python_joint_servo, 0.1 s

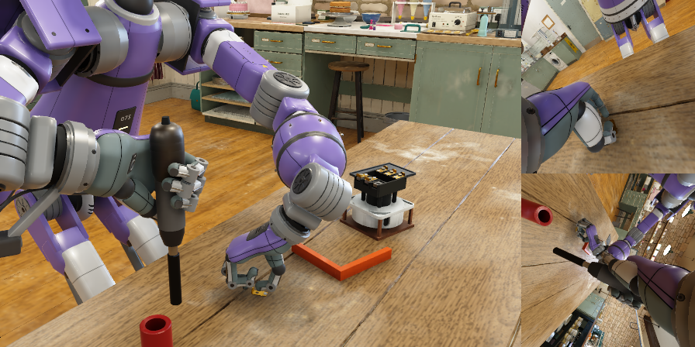R joints 67 57 -6 78 119 -86 -144, 570 -335 1031, 82 45 -35, -51 85 -11, 0, tips 64 96 79, 21 34 79, 5 30 66, -11 29 67. L joints 98 -10 -87 39 107 -90 -111, 453 -115 764, -1 -1 -100, 92 40 -1, 2, tips 17 -34 107, 18 -59 108, 6 -43 74, -10 -40 66. Torso joints 380. Base. Camera 883 -711 1254, -53 77 -36, 82 57 0
right.servo_j([1.167, 0.987, -0.108, 1.367, 2.077, -1.499, -2.514])
right.gripper.move(0.000)
right.move_thumb(0.064, 0.096, 0.079)
right.move_index(0.021, 0.034, 0.079)
right.move_middle(0.005, 0.030, 0.066)
right.move_ring(-0.011, 0.029, 0.067)
left.servo_j([1.715, -0.172, -1.524, 0.677, 1.867, -1.567, -1.932])
left.gripper.move(0.002)
left.move_thumb(0.017, -0.034, 0.107)
left.move_index(0.018, -0.059, 0.108)
left.move_middle(0.006, -0.043, 0.074)
left.move_ring(-0.010, -0.040, 0.066)
torso.move(0.380)
base.move(0.000, 0.000, 0.000)

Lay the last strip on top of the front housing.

right.servo_j([1.170, 0.989, -0.110, 1.368, 2.077, -1.501, -2.509])
right.move_thumb(0.064, 0.096, 0.080)
right.move_index(0.021, 0.034, 0.077)
right.move_middle(0.005, 0.031, 0.064)
right.move_ring(-0.011, 0.031, 0.062)
left.servo_j([1.703, -0.176, -1.526, 0.659, 1.859, -1.560, -1.947])
left.move_ring(-0.010, -0.040, 0.067)
